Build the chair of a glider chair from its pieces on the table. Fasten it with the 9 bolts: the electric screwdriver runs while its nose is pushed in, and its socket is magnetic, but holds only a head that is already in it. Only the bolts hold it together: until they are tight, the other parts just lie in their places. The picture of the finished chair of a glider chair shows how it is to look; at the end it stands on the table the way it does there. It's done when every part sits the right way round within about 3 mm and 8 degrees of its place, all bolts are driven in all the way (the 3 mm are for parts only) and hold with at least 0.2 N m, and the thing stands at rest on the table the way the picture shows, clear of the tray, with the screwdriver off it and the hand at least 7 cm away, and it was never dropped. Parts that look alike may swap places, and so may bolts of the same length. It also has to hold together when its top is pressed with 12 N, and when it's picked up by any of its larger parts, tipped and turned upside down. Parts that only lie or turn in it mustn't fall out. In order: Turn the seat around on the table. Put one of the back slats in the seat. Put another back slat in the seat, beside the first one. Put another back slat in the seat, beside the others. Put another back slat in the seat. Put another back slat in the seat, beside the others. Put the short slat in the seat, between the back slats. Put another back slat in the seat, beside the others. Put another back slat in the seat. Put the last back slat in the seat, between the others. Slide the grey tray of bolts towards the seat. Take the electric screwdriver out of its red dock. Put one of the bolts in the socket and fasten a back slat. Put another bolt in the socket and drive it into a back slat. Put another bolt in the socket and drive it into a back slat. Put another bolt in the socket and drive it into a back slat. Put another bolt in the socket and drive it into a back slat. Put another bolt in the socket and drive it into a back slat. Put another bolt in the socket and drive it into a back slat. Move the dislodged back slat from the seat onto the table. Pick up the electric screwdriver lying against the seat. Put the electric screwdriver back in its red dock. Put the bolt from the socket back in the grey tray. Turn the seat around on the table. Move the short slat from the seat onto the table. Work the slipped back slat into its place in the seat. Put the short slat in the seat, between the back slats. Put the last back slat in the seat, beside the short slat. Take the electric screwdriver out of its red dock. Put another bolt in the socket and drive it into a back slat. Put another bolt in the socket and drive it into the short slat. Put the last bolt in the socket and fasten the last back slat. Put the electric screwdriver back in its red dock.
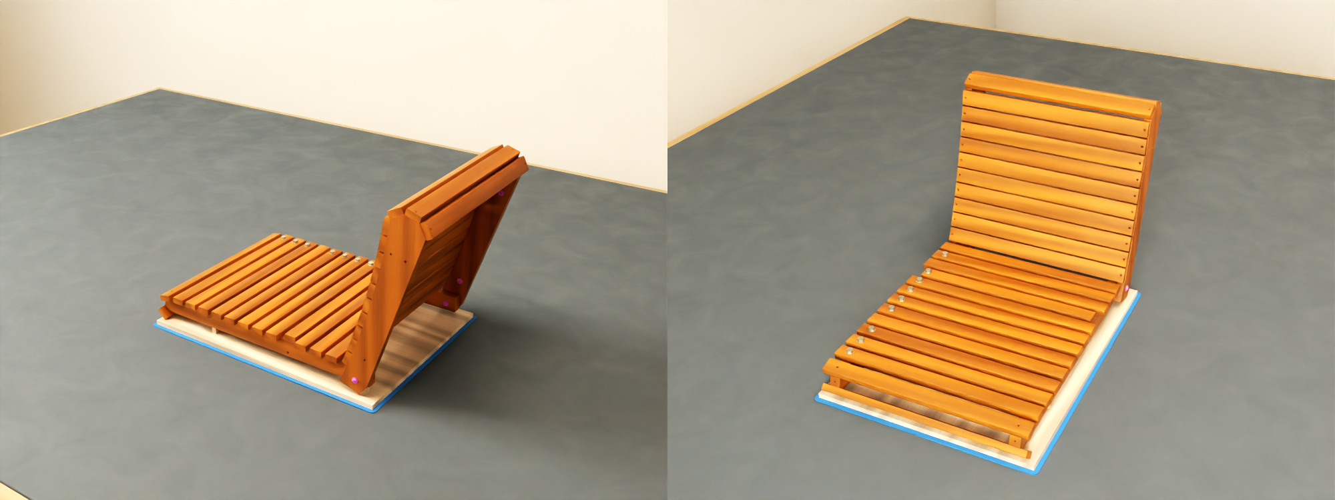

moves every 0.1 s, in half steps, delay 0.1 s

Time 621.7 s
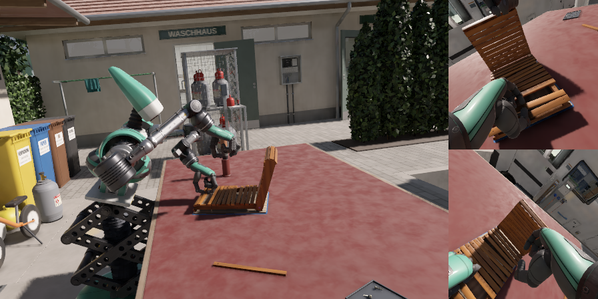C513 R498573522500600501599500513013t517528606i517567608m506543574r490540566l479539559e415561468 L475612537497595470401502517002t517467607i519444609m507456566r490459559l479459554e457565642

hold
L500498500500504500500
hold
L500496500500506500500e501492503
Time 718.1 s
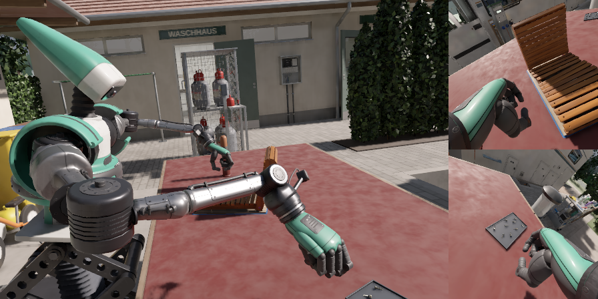C513 R547604388507600506569499428005t518533607i518561608m506543574r490540566l479539560e452548360 L492601574496595469402502518005t518468607i518438608m506457574r490460566l479461560e388538598

R536534504501528498500
R522534503501518498500
R512532500
R503524499
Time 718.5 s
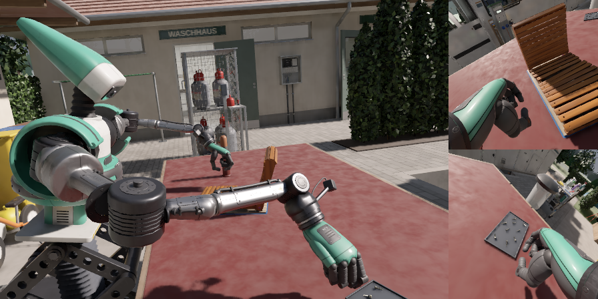C513 R555612389509599505552500415005t518533607i518561608m506543574r490540566l479539560e461552371 L492601574496595468402502518005t518468607i518438608m506457574r490460566l479461560e388538598

hold
hold
R500500500
R500500500e503492499
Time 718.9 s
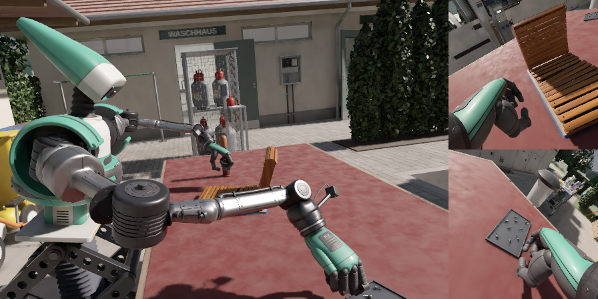C513 R556615389509599505552500414005t518533607i518561608m506543574r490540566l479539560e461554372 L492601574496595468402502518005t518468607i518438608m506457574r490460566l479461560e388538598

hold
hold
hold
hold
hold
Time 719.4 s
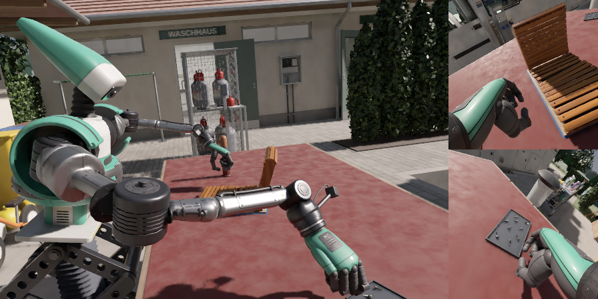C513 R556615389509599505552500414005t518533607i518561608m506543574r490540566l479539560e462553371 L492601574496595468402502518005t518468607i518438608m506457574r490460566l479461560e388538598

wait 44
R502500501
R511500505
R521502509
R524504511
R522506510
